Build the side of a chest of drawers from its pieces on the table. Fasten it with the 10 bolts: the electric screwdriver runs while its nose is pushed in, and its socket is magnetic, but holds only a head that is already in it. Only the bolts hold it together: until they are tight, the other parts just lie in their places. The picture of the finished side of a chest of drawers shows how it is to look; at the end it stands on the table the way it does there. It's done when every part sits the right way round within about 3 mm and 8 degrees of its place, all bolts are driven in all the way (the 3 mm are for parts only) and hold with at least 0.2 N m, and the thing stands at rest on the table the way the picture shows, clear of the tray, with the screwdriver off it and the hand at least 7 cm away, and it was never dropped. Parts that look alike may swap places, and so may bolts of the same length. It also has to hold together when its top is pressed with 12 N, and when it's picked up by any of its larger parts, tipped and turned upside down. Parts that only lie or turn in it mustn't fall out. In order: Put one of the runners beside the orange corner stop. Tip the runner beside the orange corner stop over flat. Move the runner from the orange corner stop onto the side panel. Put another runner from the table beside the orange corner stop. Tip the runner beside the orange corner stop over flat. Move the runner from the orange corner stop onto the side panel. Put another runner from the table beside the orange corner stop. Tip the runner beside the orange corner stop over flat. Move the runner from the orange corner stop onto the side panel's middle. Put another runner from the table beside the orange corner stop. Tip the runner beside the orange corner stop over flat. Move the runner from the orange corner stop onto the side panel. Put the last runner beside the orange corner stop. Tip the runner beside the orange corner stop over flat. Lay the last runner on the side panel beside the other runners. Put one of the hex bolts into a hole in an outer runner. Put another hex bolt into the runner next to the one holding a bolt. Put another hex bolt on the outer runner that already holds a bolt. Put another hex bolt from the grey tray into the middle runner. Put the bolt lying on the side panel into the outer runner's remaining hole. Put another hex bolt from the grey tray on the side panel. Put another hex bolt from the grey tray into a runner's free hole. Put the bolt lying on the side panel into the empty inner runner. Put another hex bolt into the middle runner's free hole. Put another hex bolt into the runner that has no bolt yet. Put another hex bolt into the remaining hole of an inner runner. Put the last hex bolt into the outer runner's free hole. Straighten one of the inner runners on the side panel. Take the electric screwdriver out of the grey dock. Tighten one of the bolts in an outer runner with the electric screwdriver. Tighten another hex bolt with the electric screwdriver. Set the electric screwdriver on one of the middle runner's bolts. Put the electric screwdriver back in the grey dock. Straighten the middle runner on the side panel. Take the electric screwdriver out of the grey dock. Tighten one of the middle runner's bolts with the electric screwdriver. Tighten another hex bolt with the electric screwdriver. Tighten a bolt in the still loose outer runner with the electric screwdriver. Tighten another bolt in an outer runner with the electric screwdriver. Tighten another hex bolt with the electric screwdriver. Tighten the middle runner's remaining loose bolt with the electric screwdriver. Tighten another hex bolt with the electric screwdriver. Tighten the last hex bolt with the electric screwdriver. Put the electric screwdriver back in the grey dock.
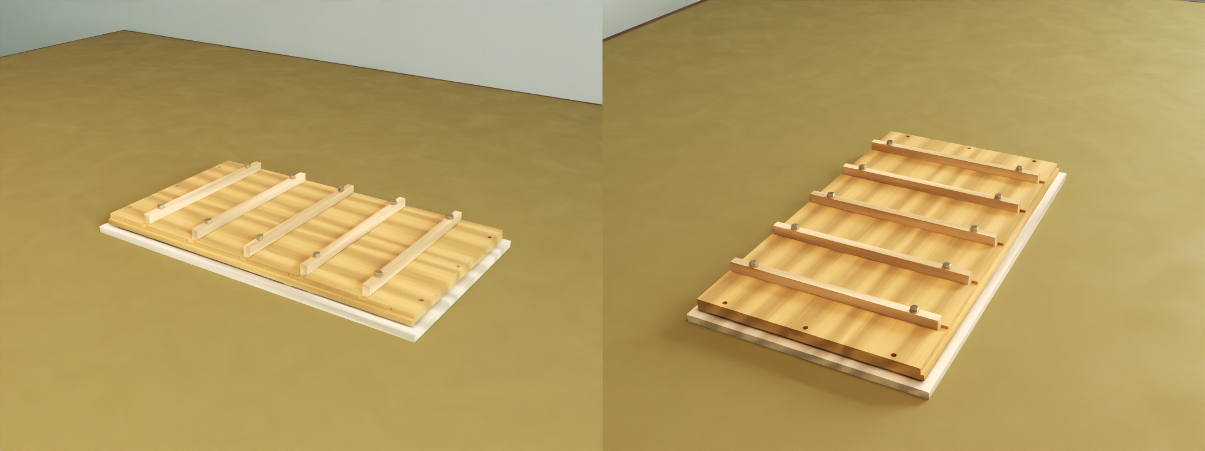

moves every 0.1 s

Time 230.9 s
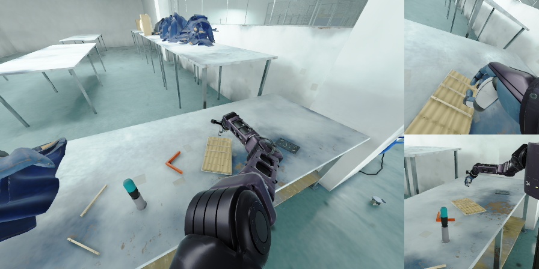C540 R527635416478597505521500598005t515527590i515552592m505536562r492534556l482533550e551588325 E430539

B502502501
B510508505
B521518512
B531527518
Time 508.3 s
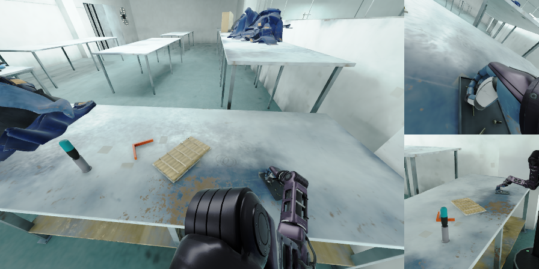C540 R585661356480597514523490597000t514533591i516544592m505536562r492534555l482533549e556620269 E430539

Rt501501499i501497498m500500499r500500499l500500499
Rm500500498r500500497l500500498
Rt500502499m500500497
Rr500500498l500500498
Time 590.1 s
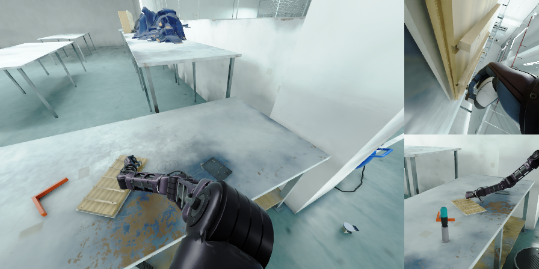C540 R412653376532545583406502535000t515534590i516544592m505536561r492534554l482533548e482614313 E430539

R500491499m500500499
R501487498i500499500
R502483498498500501500
R503482497495500502500
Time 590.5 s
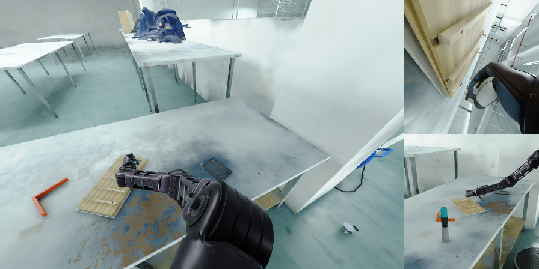C540 R412649376532546583406502535000t515534590i516543592m505537560r492534553l482533548e484613315 E430539

R506485495491500504500
R510491493487500505500
R511496492483500506500
R511498493482500507500
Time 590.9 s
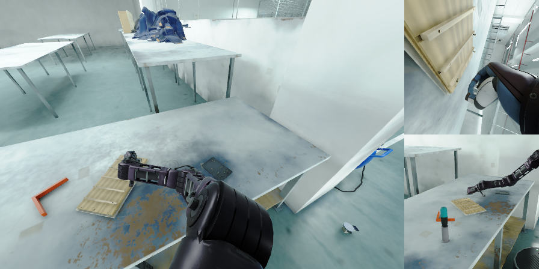C540 R415645374529559575406502535000t515534590i516543592m505536560r492534553l482533548e491613318 E430539

R511499493482500507500
R511499493482501507500
R511499493482501507500
R512499492482500507500
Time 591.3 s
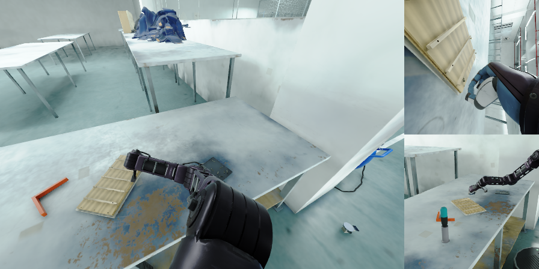C540 R420646370521582554406501535000t515534590i516543592m505536560r492534553l482533548e497612321 E430539

R512498493482500507500
R511499493481500507500
R511500494481500507500
R511500493482500507500
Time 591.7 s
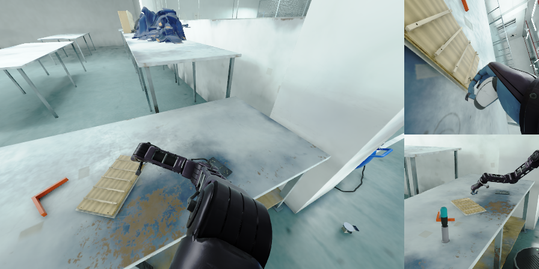C540 R424646366512595530406501534000t515534590i516543592m505536560r492534553l482533548e504611324 E430539

R512500493482500507500
R513501493481500507500
R513500494481500507500
R513500493482500507500
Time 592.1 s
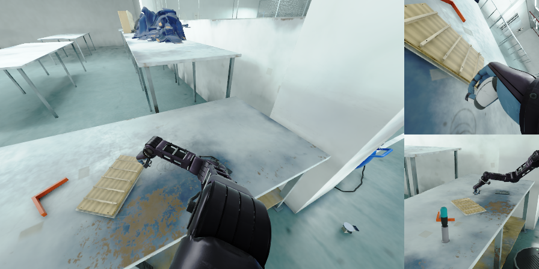C540 R429647363502600504406500534000t515534590i516543592m505536560r492534553l482533548e510609325 E430539

R512501493483500506500
R510503495484500506500
R507507496488500504500
R503514497493500502500
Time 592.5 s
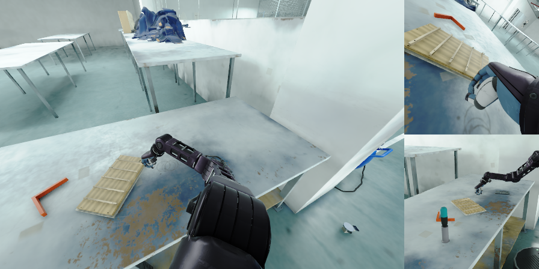C540 R433648360494598482406500534000t515534590i516543592m505536560r492534553l482533548e513610325 E430539

R501519498
R500521498
R501521498500500500500
R501519498
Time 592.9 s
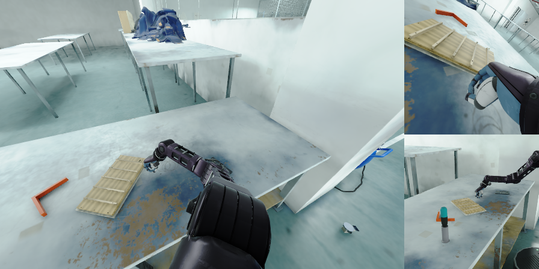C540 R433656360493598479406501534000t515534590i516543592m505536560r492534553l482533548e512612323 E430539

R501515498
R500510499
R500505500
hold
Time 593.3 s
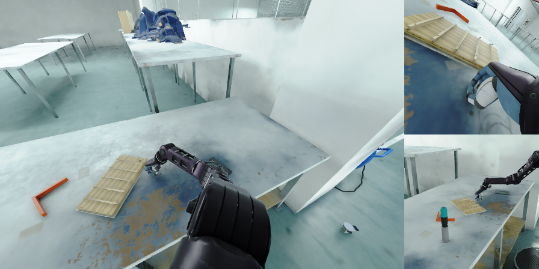C540 R433661360493597479406501534000t515534590i516543592m505536560r492534553l482533548e511613321 E430539

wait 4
Rt500499500i500500499
Rt500496501i499504500m500500501r500500501l500500501
Rt500493500i499508500m500500502r500500502l500499502
Rt500493501i499508501m500500502
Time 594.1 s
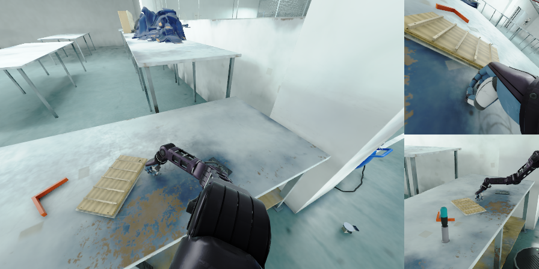C540 R433662360493598479406501534000t515531590i515547591m505536561r492534554l482533549e511613321 E430539

Rt500496500l500500501
Ri500502500m500500501
hold
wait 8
R501497501
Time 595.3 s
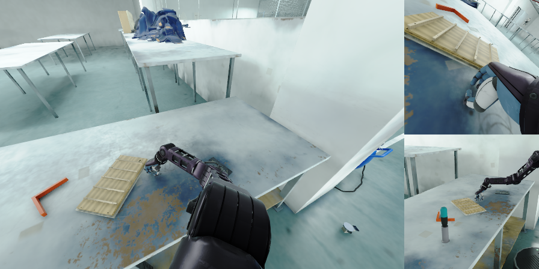C540 R433662360493598479406501534005t514527590i515552592m505536562r492534555l482533550e511613321 E430539

R502494503t500502500i500499500
R504491505t501506498i501495498m500500499r500500499l500500499
R505491507t501510496i501491496m500500497r500500497l500500498
R507493510t501511495i502490495l501500498
